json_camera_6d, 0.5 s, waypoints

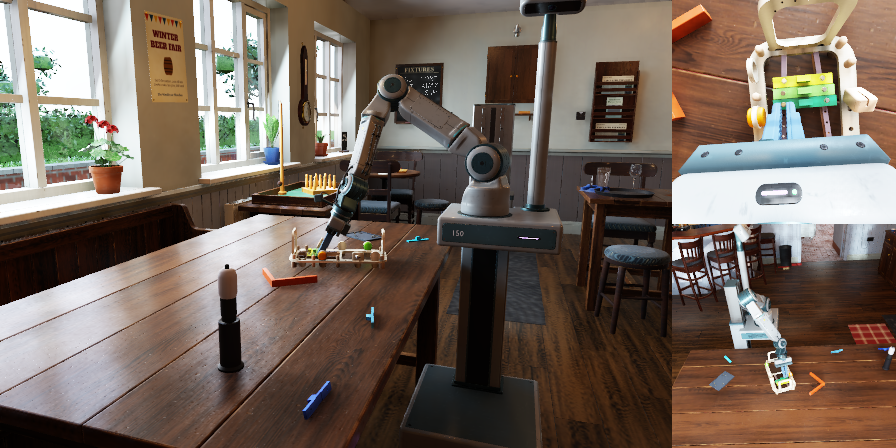R -44 83 1621, -45 87 20, 5 -20 98, 6. Base. Camera 444, 0 -98 -19
{"arm": {"position": [-0.044, 0.083, 1.621], "rotation": [-0.890, -0.454, -0.045, 0.051, -0.197, 0.979], "gripper": 0.006}, "base": [0.000, 0.000, 0.000]}

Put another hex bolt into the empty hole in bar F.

{"arm": {"position": [-0.043, 0.085, 1.622], "rotation": [-0.891, -0.453, -0.045, 0.050, -0.196, 0.979], "gripper": 0.003}, "base": [0.000, 0.000, 0.001]}
